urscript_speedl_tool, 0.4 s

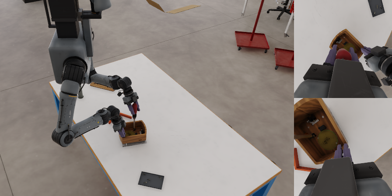R -126 1410 1297, 27 96 -3, -11 0 -99, 8. L -45 1288 1401, 34 89 -31, -69 1 -72, 39. Base. Camera 2277, 2 64 77, 100 -3 0

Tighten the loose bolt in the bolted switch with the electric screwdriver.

speedl(in_tool([0.000, 0.000, 0.000, 0.00, 0.00, 0.00]), a=5) # right
rq_move(231) # right
speedl(in_tool([-0.018, -0.031, -0.010, 0.00, 0.00, 0.00]), a=5) # left
rq_move(254) # left
set_base([0.000, 0.000, 0.000])
